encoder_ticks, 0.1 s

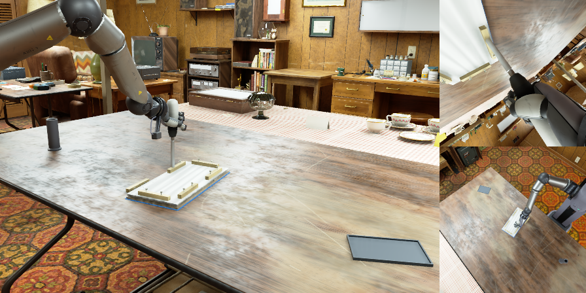R joints 130 40 9 99 -26 29 -121, 632 -306 160, 83 -52 -21, 42 82 -38, 0, tips 31 55 86, 17 30 60, 5 29 62, -8 28 60. Torso joints 729. Base. Camera -295 -1114 438, 77 58 -27, 60 -80 1
3527,2504,2146,3179,1756,2380,673,0,31,55,86,17,30,60,5,29,62,-8,28,60,729,0,0,2048

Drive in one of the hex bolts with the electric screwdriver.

3519,2505,2148,3177,1753,2390,672,0,29,62,81,17,37,45,5,36,41,-7,34,38,728,0,0,2048
